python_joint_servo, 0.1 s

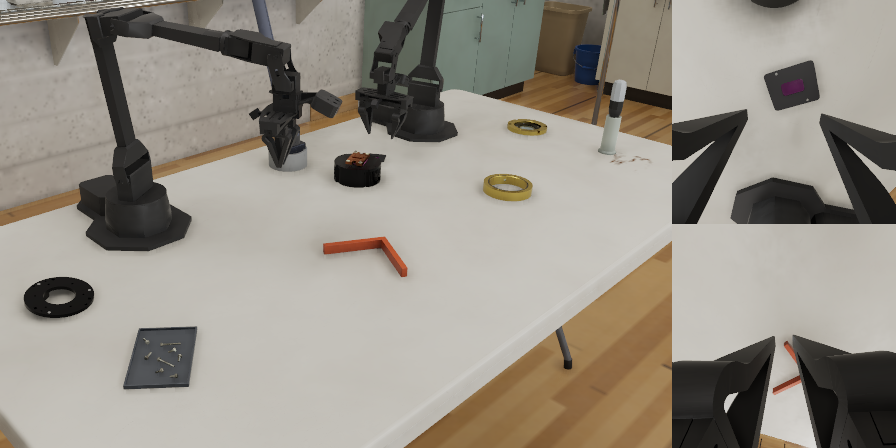R joints 31 -7 105 0 82 0, 332 -304 191, 0 1 -100, -52 85 1, 16. L joints 75 -10 132 0 58 -1, 127 215 74, 0 -1 -100, -97 -24 0, 66. Camera 1310 -1138 703, -63 63 -45, 70 71 2
right.servo_j([0.546, -0.130, 1.828, 0.005, 1.439, -0.006])
right.gripper.move(0.016)
left.servo_j([1.310, -0.177, 2.297, 0.003, 1.013, -0.020])
left.gripper.move(0.066)

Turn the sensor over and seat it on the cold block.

left.servo_j([1.342, -0.185, 2.318, 0.003, 0.998, -0.014])
